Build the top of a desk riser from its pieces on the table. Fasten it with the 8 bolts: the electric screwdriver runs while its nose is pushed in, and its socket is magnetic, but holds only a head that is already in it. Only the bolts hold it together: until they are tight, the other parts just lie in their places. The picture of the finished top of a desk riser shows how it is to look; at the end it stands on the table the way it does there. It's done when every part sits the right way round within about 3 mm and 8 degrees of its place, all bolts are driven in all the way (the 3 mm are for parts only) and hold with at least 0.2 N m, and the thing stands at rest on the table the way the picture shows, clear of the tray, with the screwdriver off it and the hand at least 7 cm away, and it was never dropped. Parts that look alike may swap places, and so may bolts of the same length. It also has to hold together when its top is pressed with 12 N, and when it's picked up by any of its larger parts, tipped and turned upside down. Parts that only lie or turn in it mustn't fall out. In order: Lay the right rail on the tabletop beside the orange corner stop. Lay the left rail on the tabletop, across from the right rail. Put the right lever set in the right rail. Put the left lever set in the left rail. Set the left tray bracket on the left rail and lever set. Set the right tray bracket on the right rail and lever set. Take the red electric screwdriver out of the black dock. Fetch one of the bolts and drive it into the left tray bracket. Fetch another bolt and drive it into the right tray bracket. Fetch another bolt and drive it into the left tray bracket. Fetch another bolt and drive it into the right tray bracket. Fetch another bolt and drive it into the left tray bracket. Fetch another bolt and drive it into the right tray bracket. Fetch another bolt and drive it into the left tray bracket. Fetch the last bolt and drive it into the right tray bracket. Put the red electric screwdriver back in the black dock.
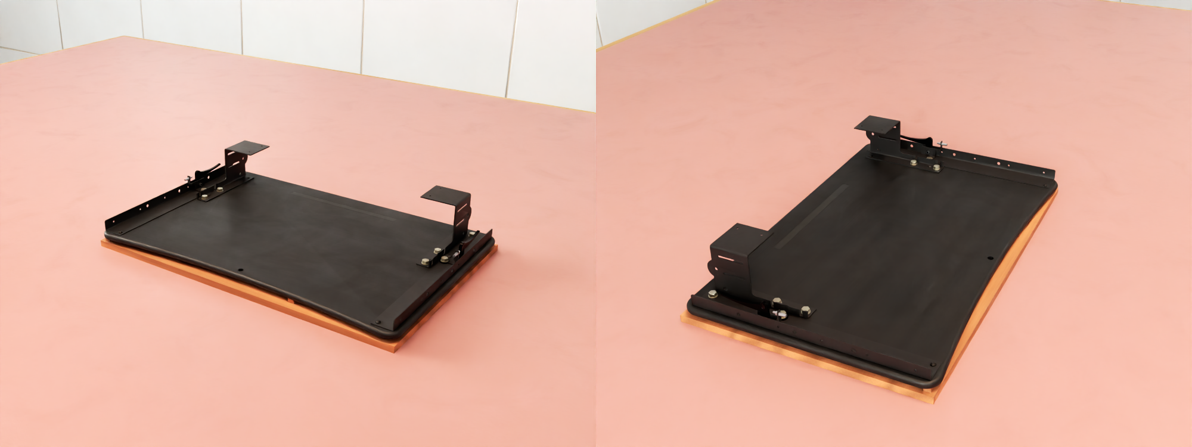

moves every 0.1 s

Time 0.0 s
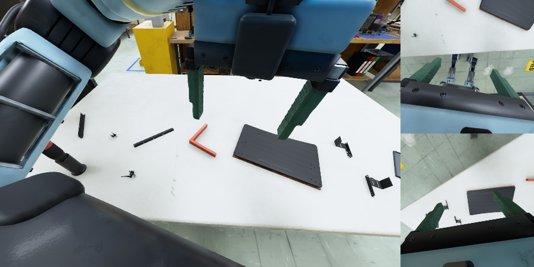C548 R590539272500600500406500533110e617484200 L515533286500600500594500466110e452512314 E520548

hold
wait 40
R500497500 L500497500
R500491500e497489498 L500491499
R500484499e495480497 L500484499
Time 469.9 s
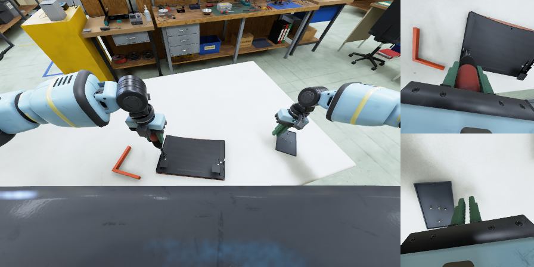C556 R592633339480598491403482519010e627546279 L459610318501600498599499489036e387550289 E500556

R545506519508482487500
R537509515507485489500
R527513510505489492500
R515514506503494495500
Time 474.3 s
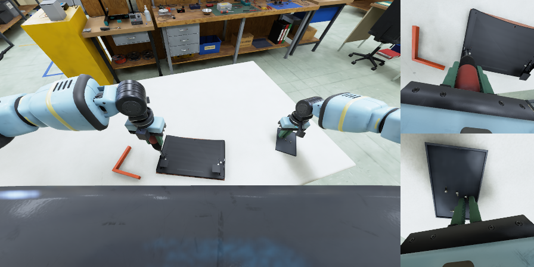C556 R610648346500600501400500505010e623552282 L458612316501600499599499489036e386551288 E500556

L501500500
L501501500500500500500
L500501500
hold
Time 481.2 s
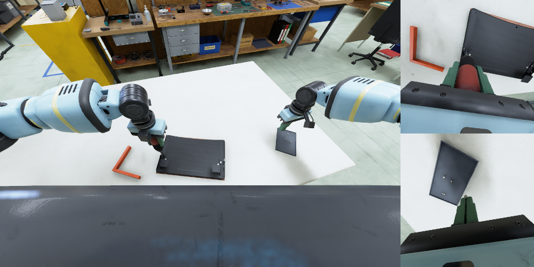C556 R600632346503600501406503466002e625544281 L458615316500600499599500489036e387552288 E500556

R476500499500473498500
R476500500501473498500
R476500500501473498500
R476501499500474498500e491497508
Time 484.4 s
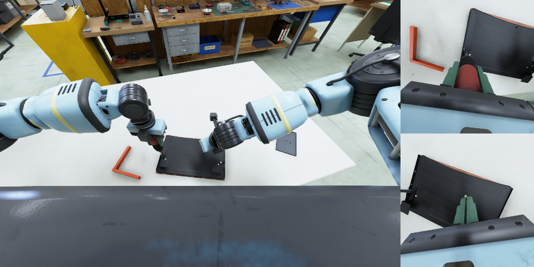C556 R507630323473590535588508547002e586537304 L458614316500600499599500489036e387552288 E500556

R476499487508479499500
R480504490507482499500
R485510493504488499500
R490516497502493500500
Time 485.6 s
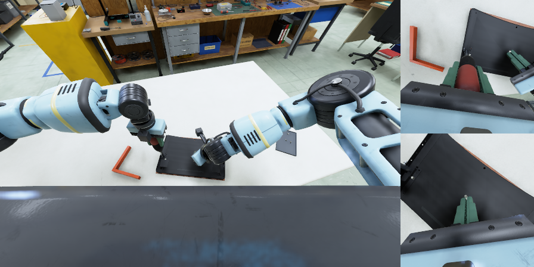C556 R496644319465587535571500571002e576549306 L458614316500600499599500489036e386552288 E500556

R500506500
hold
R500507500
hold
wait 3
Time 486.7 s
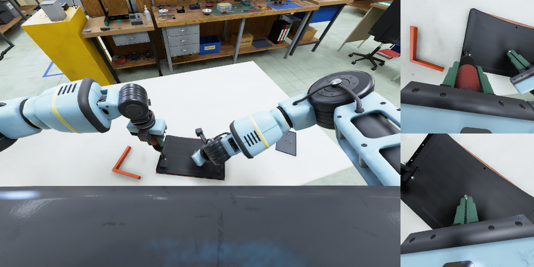C556 R496644319464586536571500571002e577549306 L458614316500600499599500489036e386552289 E500556

L500498500
L500497500
L499494500
L499489500
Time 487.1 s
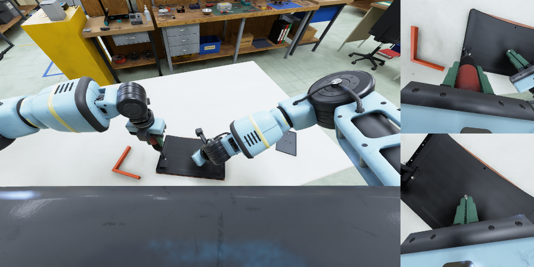C556 R496644319464586536571500571002e577549306 L458613316500600499599499489036e386552288 E500556

L500483500
R500506499 L500478501e500487501
R500505499 L500472501
R500504499500500500500 L501467500
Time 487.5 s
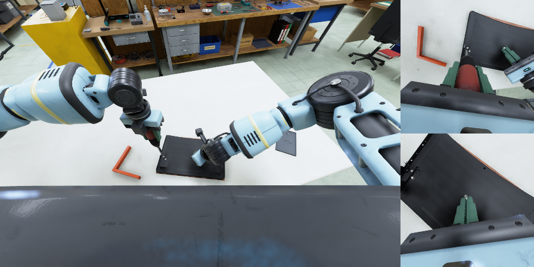C556 R496644319464586536571500571002e577550306 L458602316501600499599499489036e386547288 E500556

R500500499 L500462499
R500496500502500502500 L502459499
R500488500507500507500 L508461500e507479506
R501482499511500512500 L518469502
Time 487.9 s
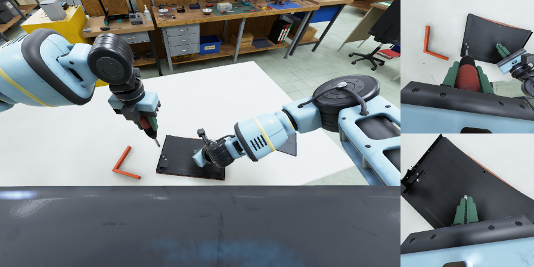C556 R496642319461583540571499571002e581551305 L459587315501600499599499489036e387539290 E500556

R502479499515500515500 L531480504
R502478500517500517500 L541488506
R502477499518500519500 L545493507
R502476498519500519500 L547494507e543493520
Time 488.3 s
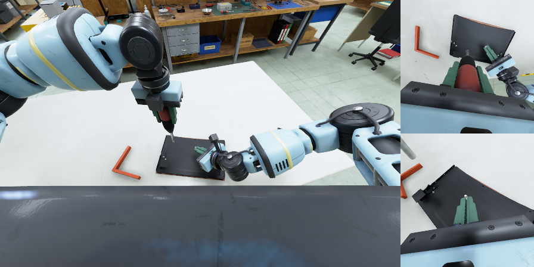C556 R497631319441555559571500571002e596563297 L478580318500600498599500489036e402536299 E500556

R502476497518500518500 L548494506
R502479498515500516500 L545496505
R501485498511500511500e511515486 L536500504
R501491499507500507500 L524504503
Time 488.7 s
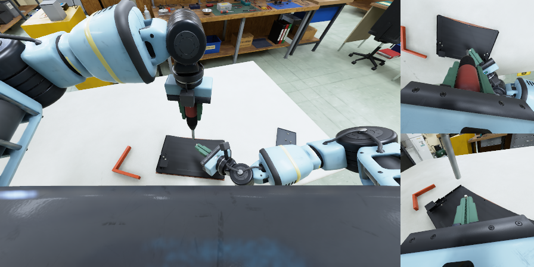C556 R497623318433529568571500571002e604574289 L496580320500600499599500489036e420534305 E500556

R500496500 L512508501
R499500499501500501500 L504511500
R499500500 L501508500
L500505500
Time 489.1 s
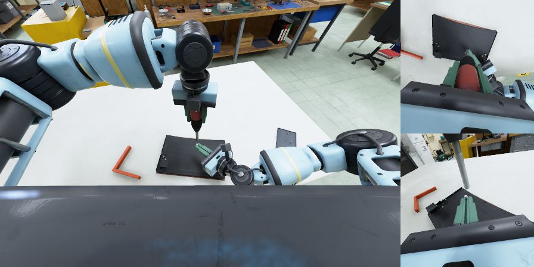C556 R498622318432527568571500571002e605575288 L498584321500600499599499489036e423536306 E500556

hold
hold
hold
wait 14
L500500499500495500500
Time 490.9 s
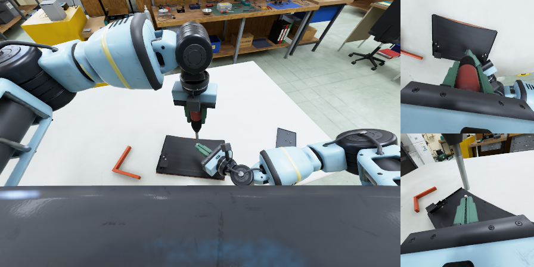C556 R498622318432527568571500571002e605575288 L498584321500600499599499489036e423536306 E500556

L500500498500489500500
L500501496500482500500
L500502495500477500500e498498500
L500503496500475500500
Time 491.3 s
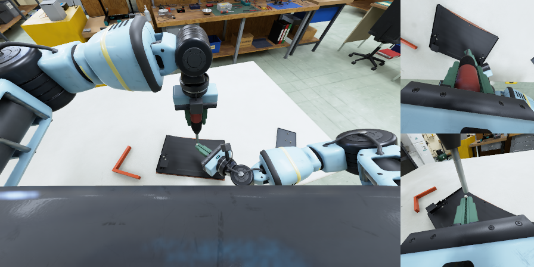C556 R498622318432527568571500571002e605575288 L498585319501600499599500514036e422536306 E500556

L500503498500475500500
R500499500 L500502499500480500500
L500501499500486500500
L500501500500499500500
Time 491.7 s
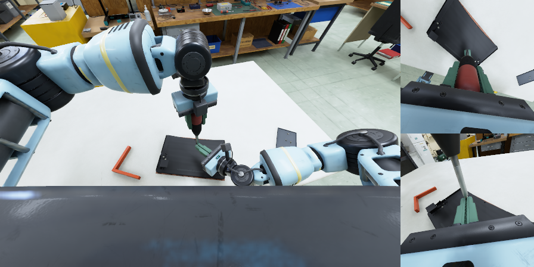C556 R498622318432527568571500571002e605575288 L498586318501600499591500542036e422537305 E500556

L500501500500512500500
L499500500500521500500
L499499500500525500500e500498499
L499499500500527500500
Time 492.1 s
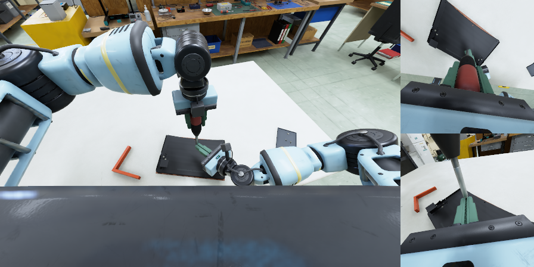C556 R498622318432527568571500571002e605575288 L498587318501600499598499518036e422537306 E500556

L500499499500527500500
L501501499500527501500
L502499500501527501500
R501499500 L502499500500527500500
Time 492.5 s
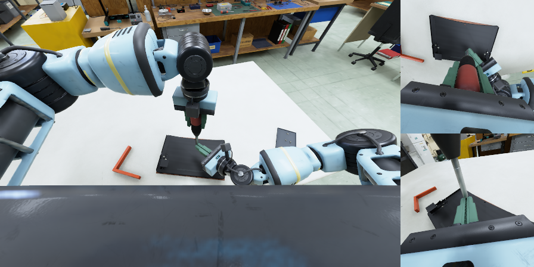C556 R498623318432527568571500571002e605575288 L498588318500600499597500476036e423538306 E500556

L502499501500527499500e501498501
L500499502500527499500
L499499502500524500500
L499498501501506500500
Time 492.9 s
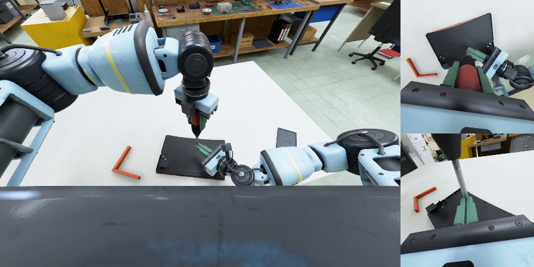C556 R498622318432527568571500570002e605574288 L498587318499600498580499440036e423537306 E500556

L498499500501485500500
L498499500501474500500
L499498499501472500500
L501499499501473500500e500496500
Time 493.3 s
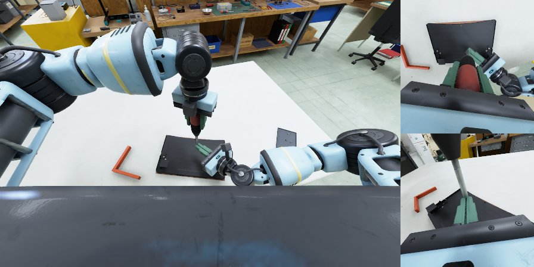C556 R498622318432527568571500571001e605575288 L498587318500600498595499468036e422538306 E500556

L502499499500473500500
L502499500500473500500
L501499501500473500500
L500499501500473500500
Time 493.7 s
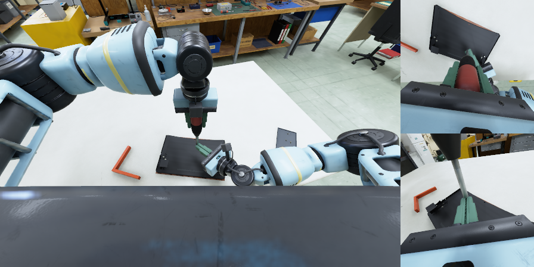C556 R498622318432527568571500571001e605575288 L498587318500600498600500509036e422537306 E500556

L500499500501473500500
L500499500501473500500e499497499
L500500500501474499500
L500500500501483499500
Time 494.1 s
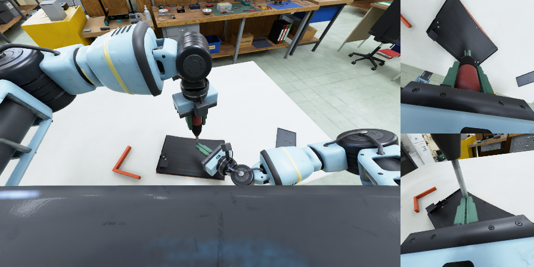C556 R498622318432527568571500570001e605575288 L498588319501600499588500548036e422537306 E500556

hold
hold
hold
hold
L500499501
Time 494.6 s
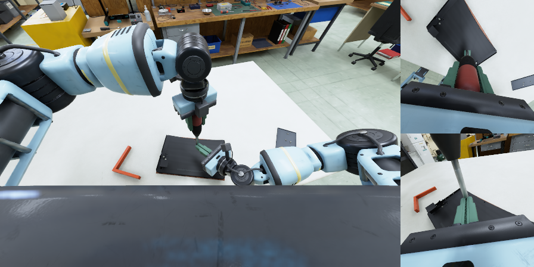C556 R498622318432527568571500570002e605575288 L498588318501600499585500552036e422537306 E500556

hold
hold
hold
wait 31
R499500499500500500514
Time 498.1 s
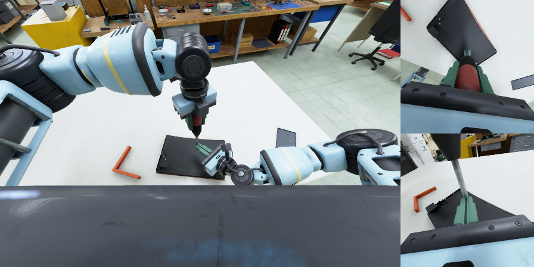C556 R498622318432527568571500570002e605575288 L498588319501600499585500552036e422537306 E500556

R499500499500500500506
L500498499
R501500501500500500497 L500497499
L501497500500500500500
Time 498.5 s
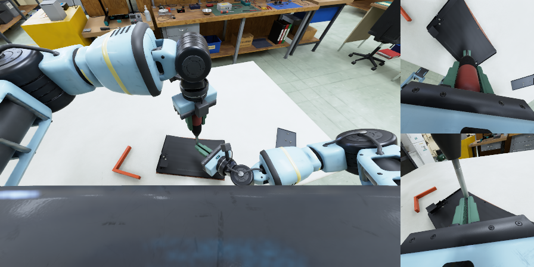C556 R498622318432527568571500570005e605575288 L498588319501600499585500552036e422537306 E500556

R502500499 L501497500
R503500497 L500497500
R506499495501499499500 L501495500
R510498494501498498500 L502494499500501500500
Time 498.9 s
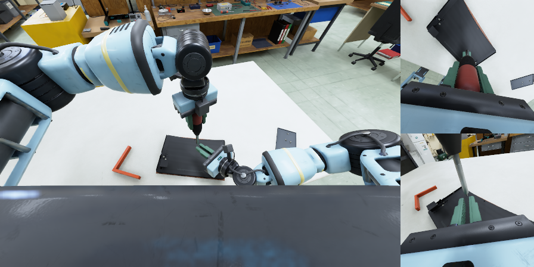C556 R499622317432527568570499571010e607574287 L498587319501600499585500552036e422537306 E500556

R517498496501495496500 L507497498500505500500
R524500498502491493500 L513501498500510500500
R532502503503486489500 L521506497500516500500
R538504507504482486500e531461489 L527510496500522500500
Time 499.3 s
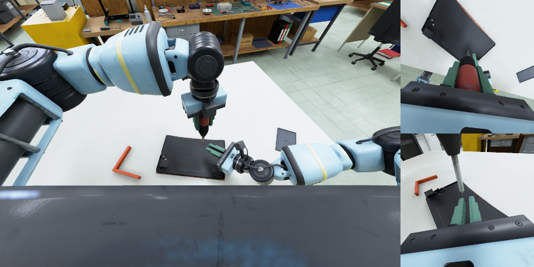C556 R512622316425534557556487582010e617565283 L506588317501600499594500535036e428537307 E500556

R541506510505480484500 L530514495500525500500e529505503
R542507511505479483500 L531515494500525500500
R543506511505479483500 L528517495500522500500
R543506511505479482500 L523522496500519500500
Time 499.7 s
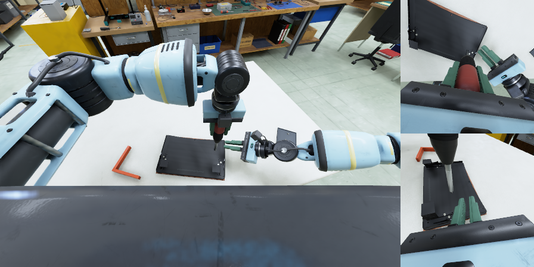C556 R528624320421548539528471592010e629553275 L517594315500600499600500503036e440541307 E500556

R544508511505479482500 L515524497500513500500
R546508510505479482500 L508525499500507500500
R546508509505479482500e506496492 L504523499500503500500
R544505511505479483500 L501519499
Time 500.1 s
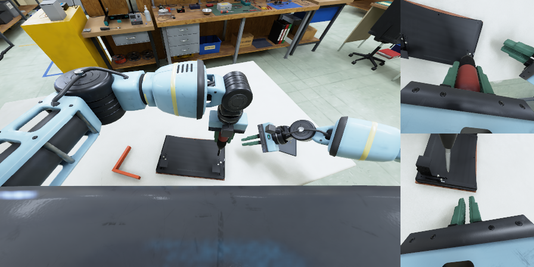C556 R551628326430569517484461591010e635554266 L522606314500600499599500489036e445547307 E500556

R543505511505479483500 L500513500
R544505510505479482500 L499507500
R545506510505478482500 L500503499
R546506511504479482500e494491510
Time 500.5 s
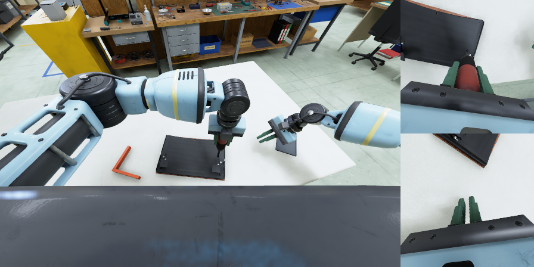C556 R569630330444583505451463578010e634551268 L522610314500600499599500489036e445549306 E500556

R547506512505479482500 L500499500
R547505513505479482500
R545506512505479482500
R545505513505479483500e494493510
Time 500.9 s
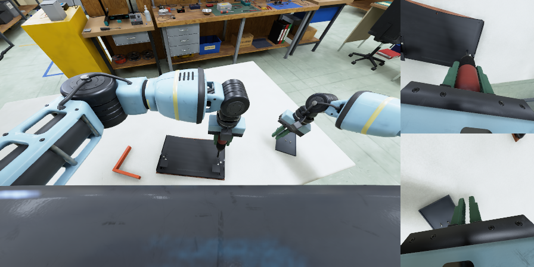C556 R590633336468595497421475555010e632549271 L522611315500600499599500489036e446550306 E500556

R545505513505479483500
R544506513505480483500
R538508512504483485500
R529511510503487489500
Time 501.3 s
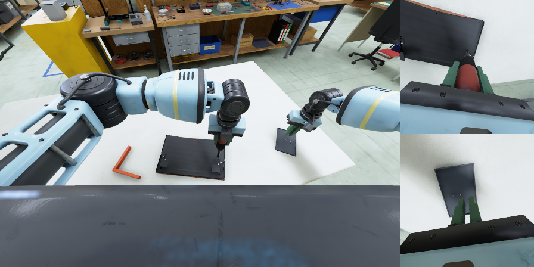C556 R610636342495600498403495526010e630547275 L522610315500600499599500489036e445550306 E500556

R518514506503491493500
R508515503502496496500
R502512502501499498500
R500508501
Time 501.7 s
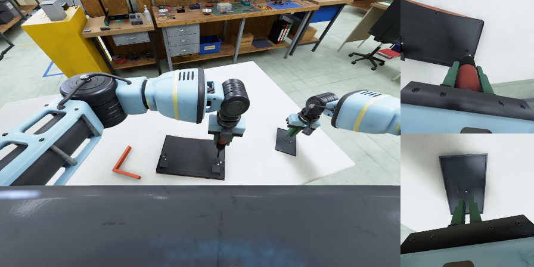C556 R614641343500600500402500520010e628550276 L522610315500600499599500489036e445550306 E500556

R500505500
R500501500500500500500
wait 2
R500500500
hold
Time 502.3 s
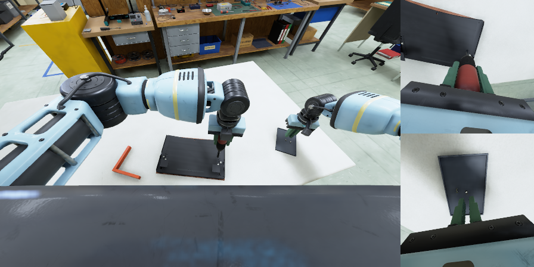C556 R614642343500600500402500520010e628550277 L522610315500600499599500489036e445550306 E500556

hold
hold
hold
hold
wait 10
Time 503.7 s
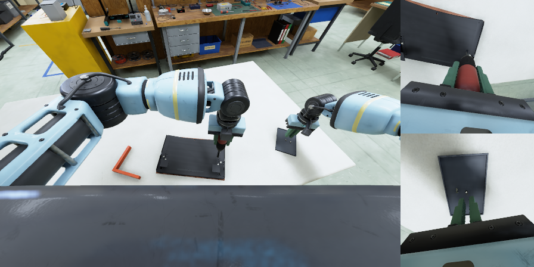C556 R614642343500600500402500520010e628550277 L522610315500600499599500489036e445550306 E500556

hold
hold
R500502500 L501499499
R500505501 L501500497
R499509501 L502502496
